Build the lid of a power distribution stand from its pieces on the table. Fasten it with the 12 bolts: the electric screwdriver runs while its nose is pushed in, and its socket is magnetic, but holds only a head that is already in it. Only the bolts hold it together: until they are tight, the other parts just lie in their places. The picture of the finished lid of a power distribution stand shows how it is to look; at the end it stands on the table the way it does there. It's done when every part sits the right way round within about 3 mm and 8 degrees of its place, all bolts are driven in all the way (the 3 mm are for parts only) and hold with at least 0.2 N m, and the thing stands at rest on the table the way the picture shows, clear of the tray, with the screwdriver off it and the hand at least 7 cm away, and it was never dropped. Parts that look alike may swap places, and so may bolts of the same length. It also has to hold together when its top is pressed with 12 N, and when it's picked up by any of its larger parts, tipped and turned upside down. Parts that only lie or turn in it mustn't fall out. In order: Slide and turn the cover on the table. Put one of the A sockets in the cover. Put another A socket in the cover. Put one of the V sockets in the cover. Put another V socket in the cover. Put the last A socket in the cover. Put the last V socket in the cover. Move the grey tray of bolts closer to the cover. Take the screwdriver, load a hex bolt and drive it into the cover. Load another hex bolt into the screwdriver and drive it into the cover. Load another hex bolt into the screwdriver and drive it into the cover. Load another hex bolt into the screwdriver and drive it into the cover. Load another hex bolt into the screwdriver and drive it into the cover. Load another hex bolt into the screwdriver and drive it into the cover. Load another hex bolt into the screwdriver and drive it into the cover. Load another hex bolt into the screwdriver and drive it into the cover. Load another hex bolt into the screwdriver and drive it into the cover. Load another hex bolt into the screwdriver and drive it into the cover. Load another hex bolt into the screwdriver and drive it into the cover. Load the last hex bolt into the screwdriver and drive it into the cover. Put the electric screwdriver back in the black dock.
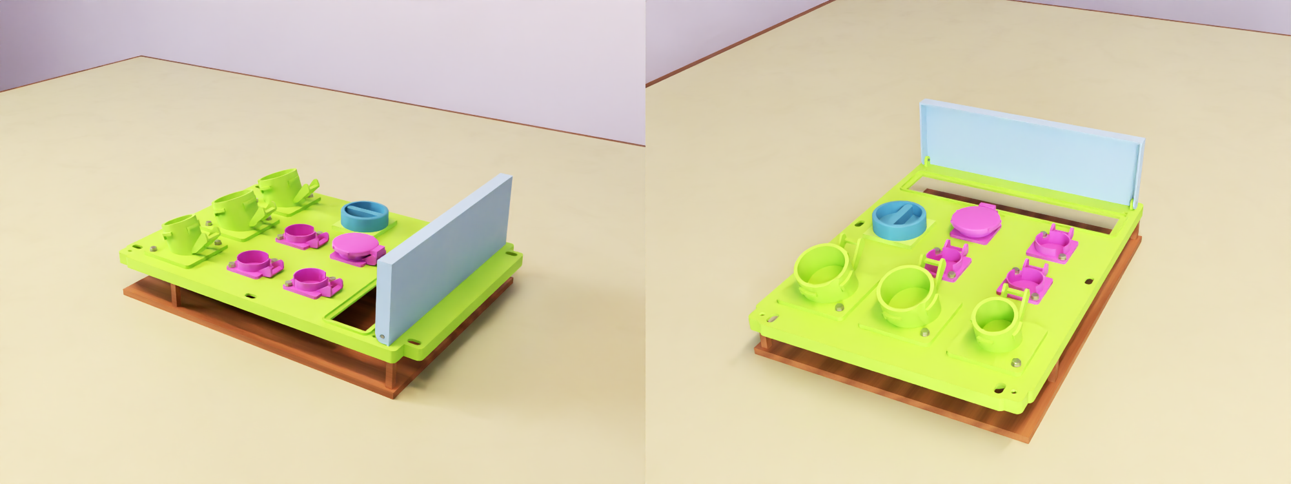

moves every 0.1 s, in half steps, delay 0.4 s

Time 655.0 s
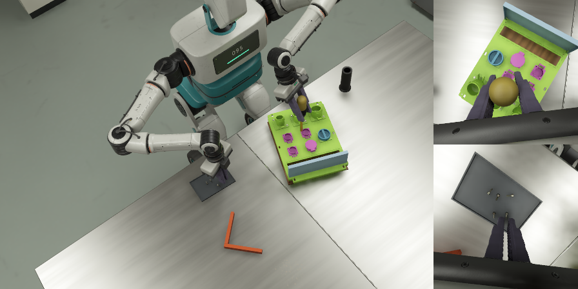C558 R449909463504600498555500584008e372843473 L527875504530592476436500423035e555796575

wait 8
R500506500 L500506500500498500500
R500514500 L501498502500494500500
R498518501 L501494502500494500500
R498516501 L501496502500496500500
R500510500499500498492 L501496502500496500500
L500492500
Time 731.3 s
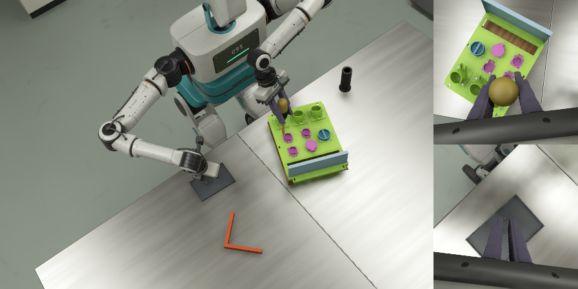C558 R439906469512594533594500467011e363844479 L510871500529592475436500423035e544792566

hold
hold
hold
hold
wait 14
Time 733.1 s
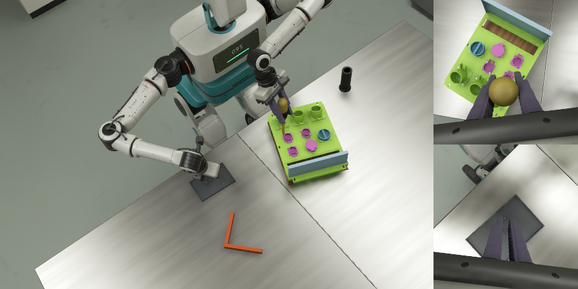C558 R439906469512594533594500467011e363844479 L510871500529592475436500423035e544792566

hold
hold
hold
hold
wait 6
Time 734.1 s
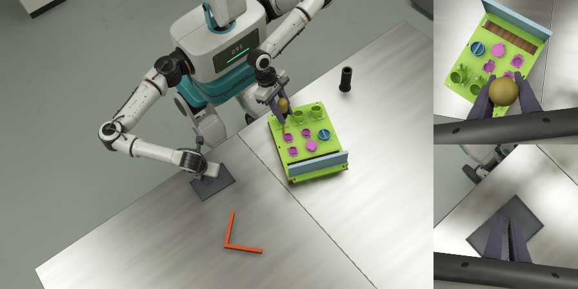C558 R439906469512594533594500467011e363844479 L510871500529592475436500423035e544792566

hold
hold
hold
hold
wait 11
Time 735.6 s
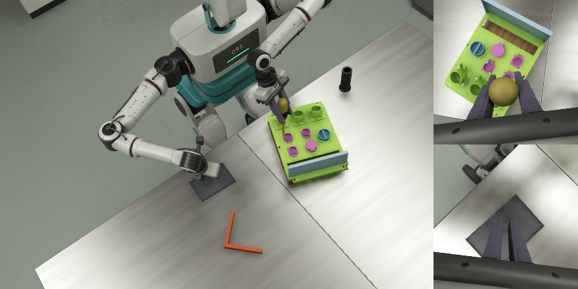C558 R439906469512594533594500467011e363844479 L510871500529592475436500423035e544792566

hold
R501504504
R503512515 L498500501
R503518519500502500500 L498502501e494496502
R503520515500504500500 L500502500
R502518511 L500502500
R501516504 L500504500
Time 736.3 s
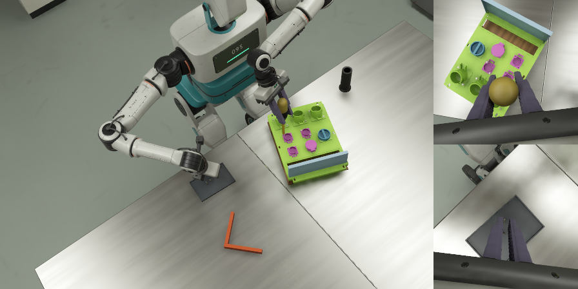C558 R439907470512594533594500467011e363844479 L510871500529592475436500423035e544792566

R500514500500500500489 L499504503
L500502500
R500502500 L500502500
hold
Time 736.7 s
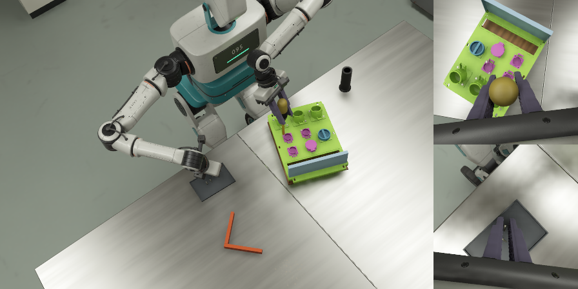C558 R440911473512594533594500465011e362845479 L510872500529592475436500423035e543791567

hold
hold
hold
hold
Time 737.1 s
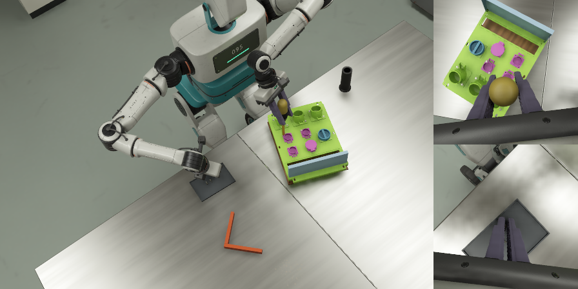C558 R439912473512594533594500465006e362845479 L510873500529592475436500423035e544792566

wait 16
R503494501e503492498 L500504500
R508488502 L499508498
R519490504500498500500 L499512498
R526498507500496500500 L500516500
R519506504 L502514499
R508512502500498500515
R503510501500500500508 L503510501
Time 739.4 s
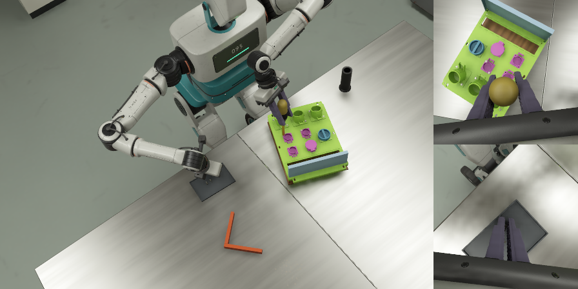C558 R440911473512594533594500465006e362844479 L510873500529592475436500423035e543791566

L501512502
hold
L499510503
L498512501
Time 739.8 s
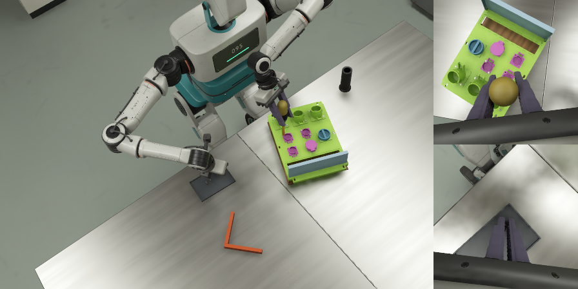C558 R444912474511594533594501467006e366845477 L510874500529593476436500423035e544792565

L497512499
L499512498
R501498497 L501510497
R501488497
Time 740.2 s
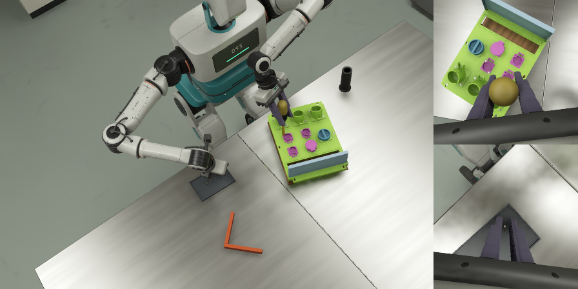C558 R444912474511594533594500467014e366845477 L510874500529592475436500423035e544791565

R502480499496500501494 L502510496
R499484496488500503500 L502510499
R495494489477500508500
R493502483466500513500 L500510500
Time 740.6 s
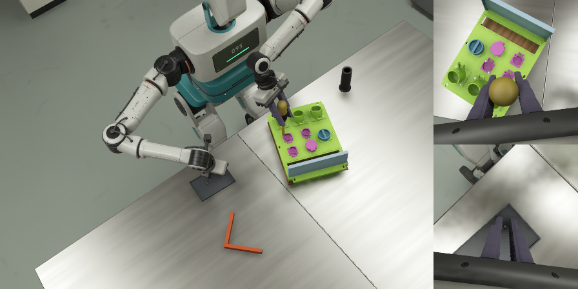C558 R444912474511594533594500467014e366845477 L510874500530592476436500423035e543792565

R494504480458500516500
R496502483463500513500 L500510500
R497500488474500508500
R497500492488500503500
